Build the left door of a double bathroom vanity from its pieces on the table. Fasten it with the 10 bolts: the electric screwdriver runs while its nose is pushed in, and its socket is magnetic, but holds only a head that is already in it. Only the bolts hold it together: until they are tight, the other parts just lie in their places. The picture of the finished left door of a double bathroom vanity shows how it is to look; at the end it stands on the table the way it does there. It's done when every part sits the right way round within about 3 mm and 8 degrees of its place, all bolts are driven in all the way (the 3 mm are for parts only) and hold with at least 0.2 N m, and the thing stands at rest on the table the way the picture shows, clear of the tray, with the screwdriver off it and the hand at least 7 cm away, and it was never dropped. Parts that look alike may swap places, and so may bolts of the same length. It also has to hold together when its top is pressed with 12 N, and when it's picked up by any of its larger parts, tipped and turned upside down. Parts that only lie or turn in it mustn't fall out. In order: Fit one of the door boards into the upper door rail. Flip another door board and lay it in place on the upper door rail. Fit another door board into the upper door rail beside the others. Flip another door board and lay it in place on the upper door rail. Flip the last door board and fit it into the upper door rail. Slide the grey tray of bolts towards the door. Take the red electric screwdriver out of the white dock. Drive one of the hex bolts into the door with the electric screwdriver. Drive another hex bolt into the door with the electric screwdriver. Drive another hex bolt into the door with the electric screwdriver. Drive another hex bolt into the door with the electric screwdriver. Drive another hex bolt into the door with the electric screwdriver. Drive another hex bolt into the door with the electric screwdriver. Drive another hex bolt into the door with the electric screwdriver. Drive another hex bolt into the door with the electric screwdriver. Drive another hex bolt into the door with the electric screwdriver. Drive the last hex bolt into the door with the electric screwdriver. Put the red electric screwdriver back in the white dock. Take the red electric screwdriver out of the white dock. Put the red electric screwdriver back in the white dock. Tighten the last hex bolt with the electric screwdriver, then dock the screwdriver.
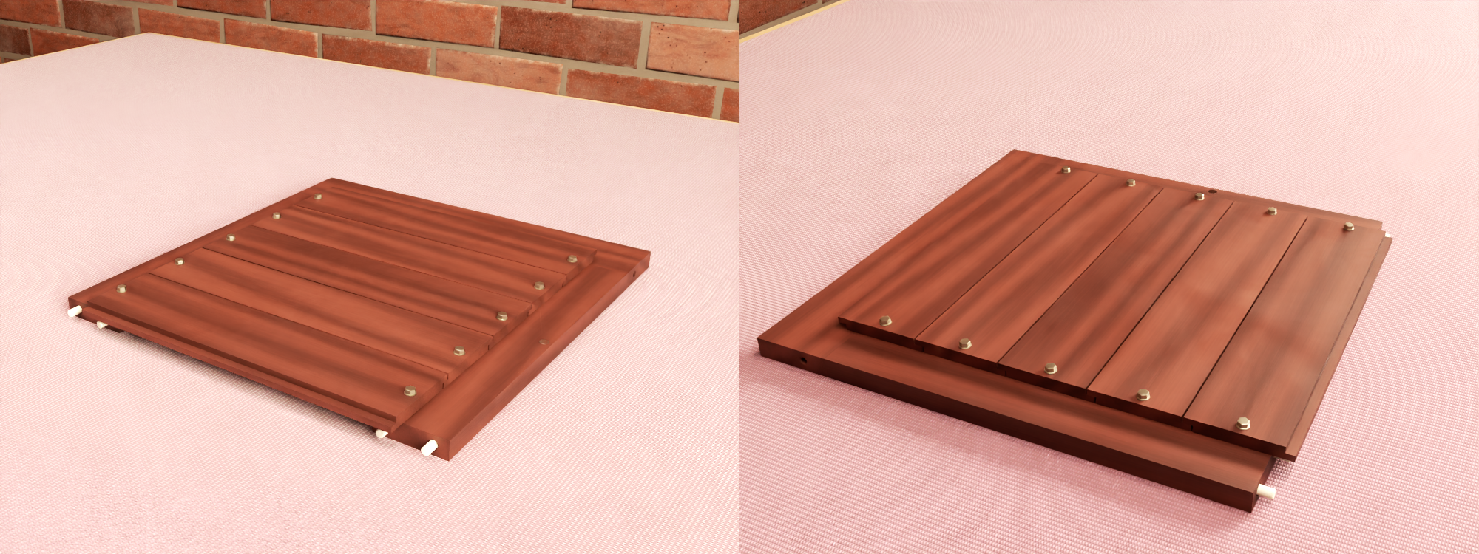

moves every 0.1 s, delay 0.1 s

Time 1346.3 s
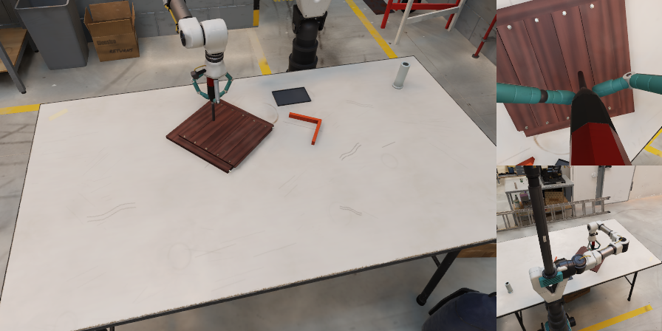C549 R468723520494600503481496598018t500490665i521512667m490507665e435641600

R461498476e505495490
R462498476499497501500
R463498476499497501500
R464498478499497501500
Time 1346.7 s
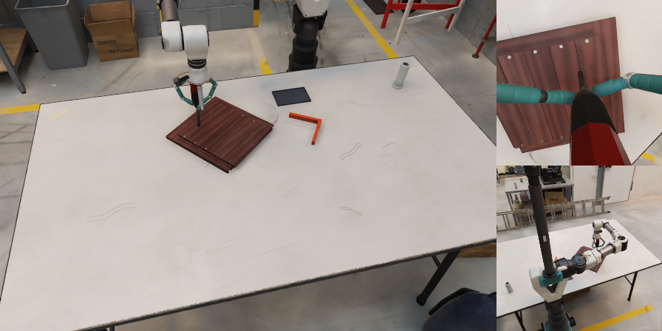C549 R455723512494600503477496597018t500490665i521512667m490507665e436640597

R467498479499497501500e508495485
R477498486
R487498493
Rt500509495
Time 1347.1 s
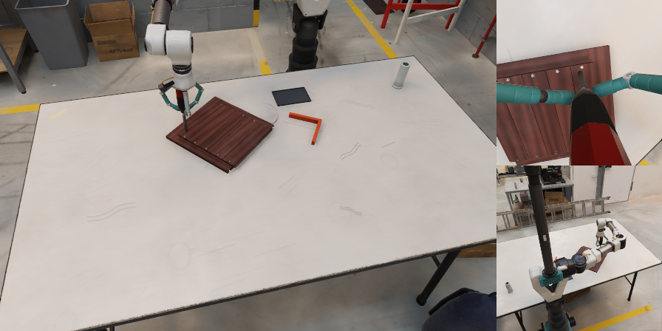C549 R444724506494600503474496597018t500490665i521512667m490507665e439639593

Ri485494494
R501497501500500501500
hold
hold
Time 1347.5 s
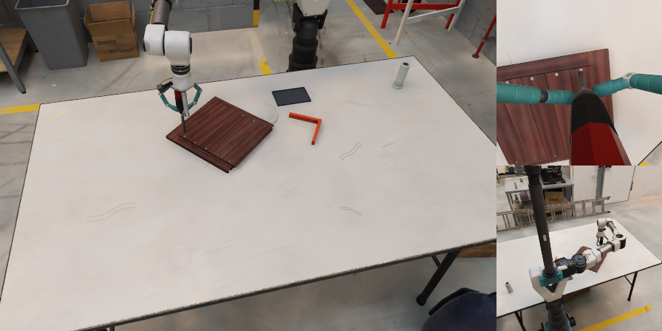C549 R444724506493600502474496597018t500490665i521512667m490507665e439639593

hold
hold
hold
hold
Ri485494493
Rt500508495
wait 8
Ri484494493m516494488
hold
hold
hold
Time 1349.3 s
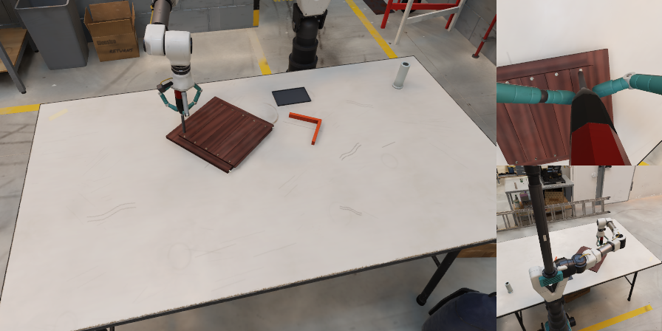C549 R444724506493600502474496597018t500490665i521512667m490507665e439639592

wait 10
Rt500507496
hold
hold
Ri484493492
hold
R501496502
R501495505500500499500i484494493
R500494507500500497500
R500494507
hold
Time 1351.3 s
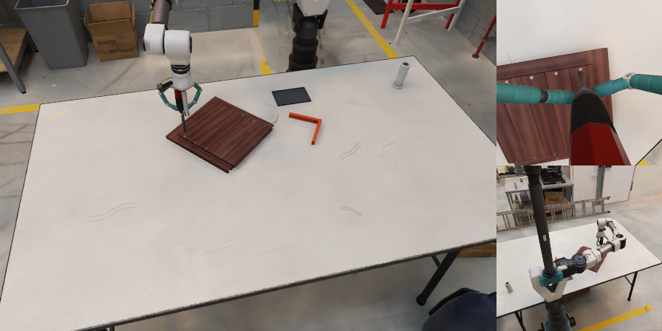C549 R444723506494600503474496597018t500490665i521512667m490507665e438639593

hold
hold
hold
hold
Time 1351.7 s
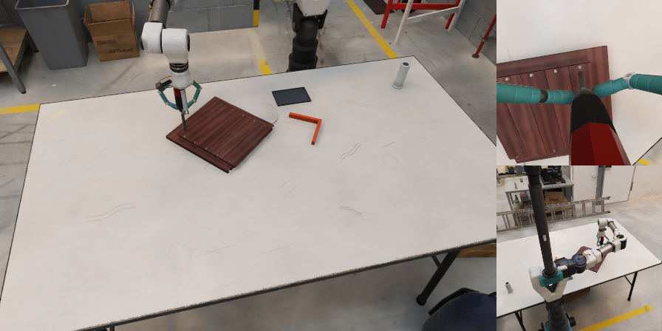C549 R444723507496600502474496597018t500490665i521512667m490507665e438639594

hold
hold
hold
Ri484494492
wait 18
Rm516495489
hold
hold
hold
hold
hold
hold
hold
hold
hold
Rt500506497
R500500501
R498506498
R497511497
R498513497
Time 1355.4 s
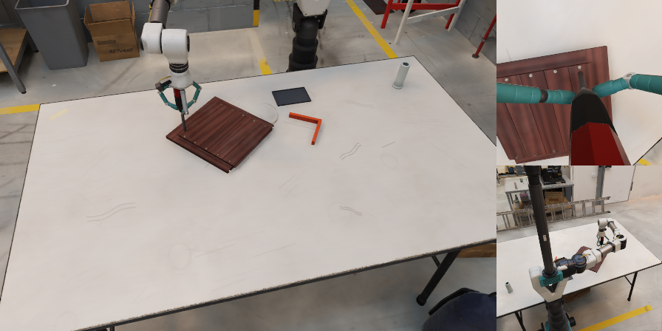C549 R443723507495600503474496597018t500490665i521512667m490507665e438639594

R499510500
R500505501
hold
hold
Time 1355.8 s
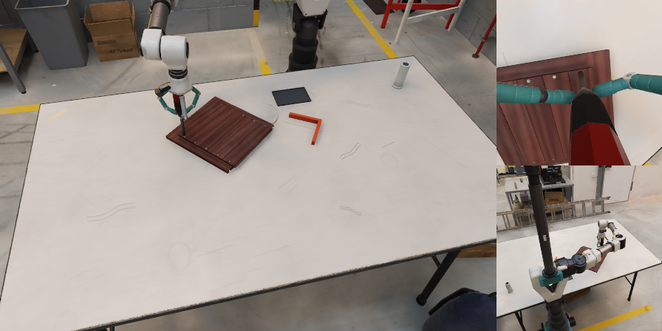C549 R442728506496600503474496597018t500490665i521512667m490507665e439640592

hold
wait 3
R501498502
R501500502
R501501502i484493492
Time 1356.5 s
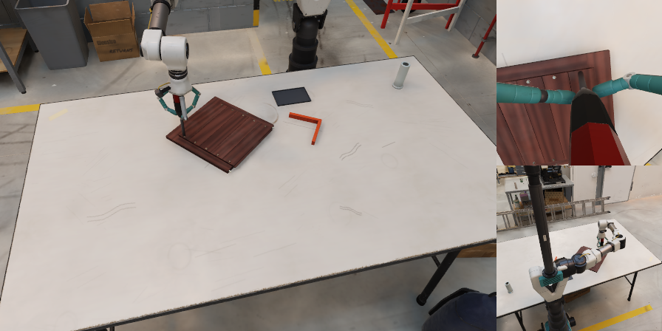C549 R442728506495600502474496597018t500490665i521512667m490507665e439640592

R501502502
R501501501
R501497501m515495489
Ri484494493
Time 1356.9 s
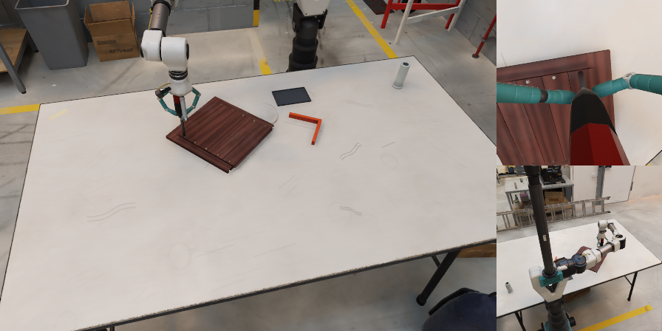C549 R442729506495600502474496597018t500490665i521512667m490507664e439640592

hold
hold
hold
R501497502i484493492
hold
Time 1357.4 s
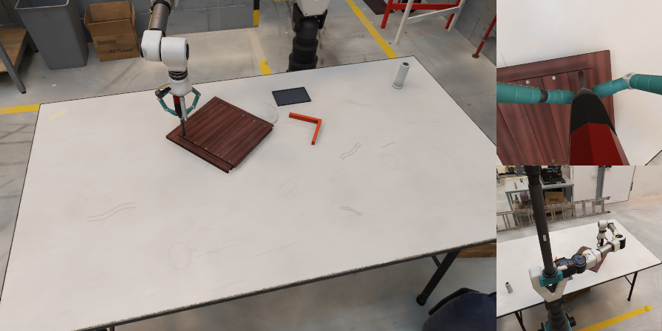C549 R442729506495600503474496597018t500490665i521512667m490507664e439640592

Rt500507496
Rm515496490
Ri484494493
hold
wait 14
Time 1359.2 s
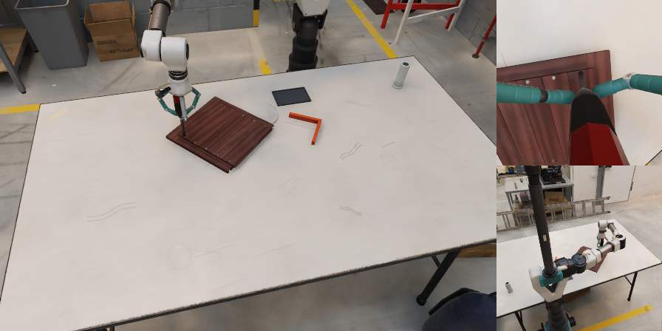C549 R442729506495600503474496597018t500490665i521512667m490507664e439640592

hold
hold
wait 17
Rm515497491
hold
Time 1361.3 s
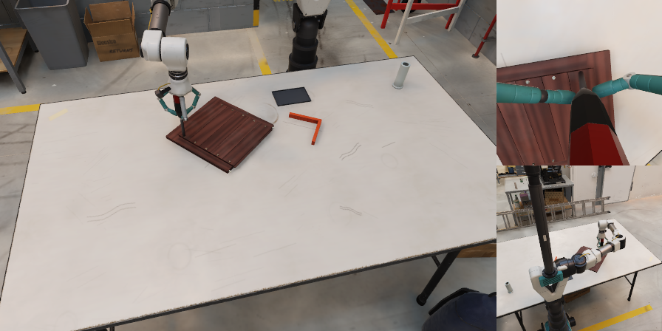C549 R442729506495600503474496597018t500490665i521512667m490507664e439640592

hold
hold
hold
hold
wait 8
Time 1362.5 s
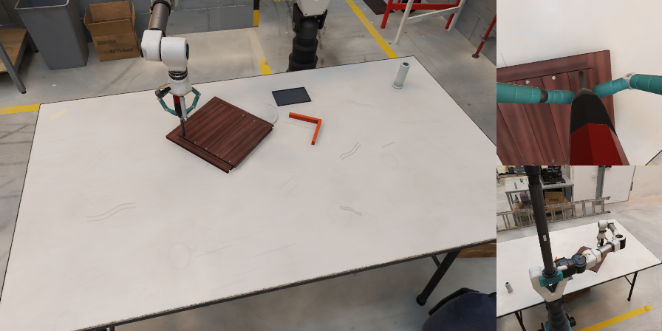C549 R442729506495600502474496597018t500490665i521512667m490507664e439640592

hold
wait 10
R501496501
R502495501
hold
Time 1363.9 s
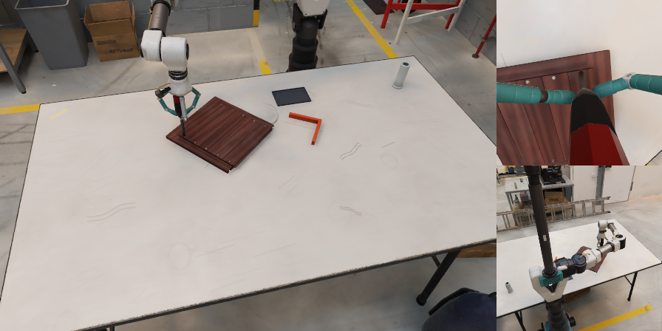C549 R442729506495600503474496597018t500490665i521512667m490507664e439640592

R502497501
hold
R502499502
Rt500507495
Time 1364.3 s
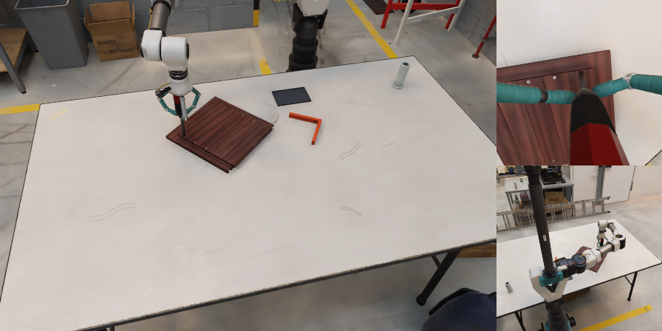C549 R443729506495600502474496597018t500490665i521512667m490507664e439640592

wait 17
Ri484494493
hold
hold
hold
hold
hold
hold
Rt500506496
hold
hold
hold
hold
hold
hold
hold
hold
hold
hold
hold
hold
hold
hold
hold
hold
R501498501
R501504501
R501510501
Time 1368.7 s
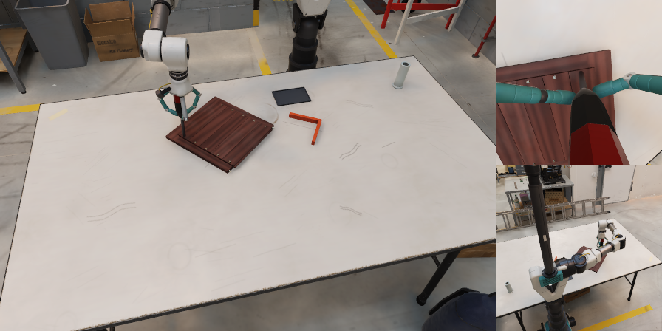C549 R443729506495600502474496597018t500490665i521512667m490507664e439640592

R501511502
hold
Ri485495494
Rt500509495i486492492m511491494
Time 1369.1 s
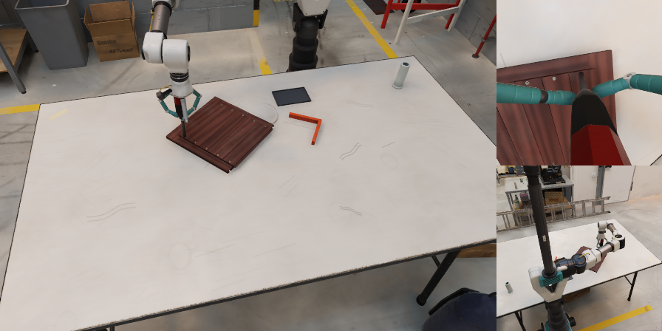C549 R443731506496600502474497597017t500491664i521512666m491508664e439640591

Ri484494492m510487494
Ri484502493m508480492
Rt500505496i486508495m512483489
R498504504t500491507i499504507m495503505
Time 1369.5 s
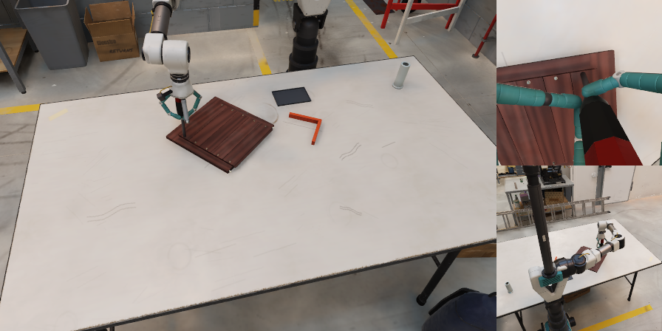C549 R443731505496600502473497596001t500497661i511500661m495503663e439640591

Rt500492507i502500509
R501497502500500500500i502498506
hold
hold
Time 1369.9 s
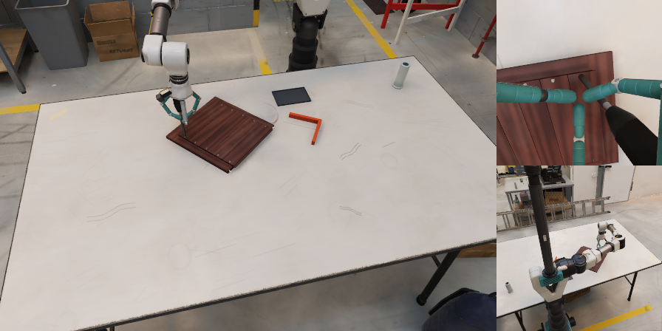C549 R442733506496600503474496597009t500489667i510506668m490505667e439641591

hold
hold
hold
Rt500498500i501501500m499501500
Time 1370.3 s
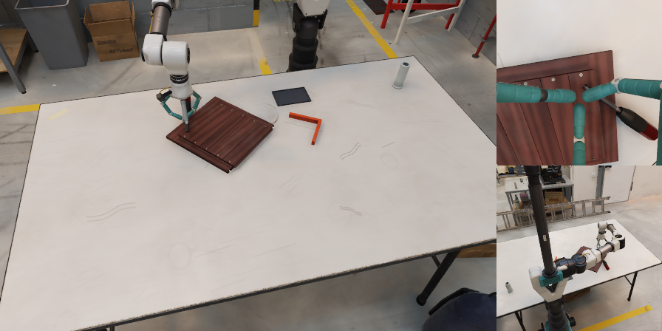C549 R443732506496600503474496596010t500489667i510506668m490506667e439641591

R502498501t500493500i506504500m494504500
R502496501t500499500i501501500m499501500
Rt500496500i505502500m496502500
R501495502t500498500i502501500m499501500
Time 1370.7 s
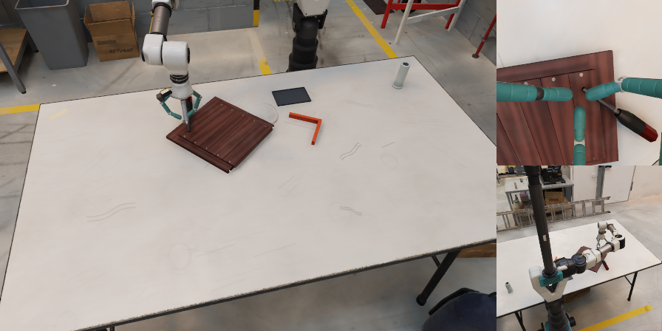C549 R443732506496600503474496596019t500484668i513508668m486508668e439641591

R500495502t500492500i507504500m493504500
R500495502t500499500i501501500m499501500
R501495501t500495500i504503500m495502500
R501495501t500499500i501501500m498501500
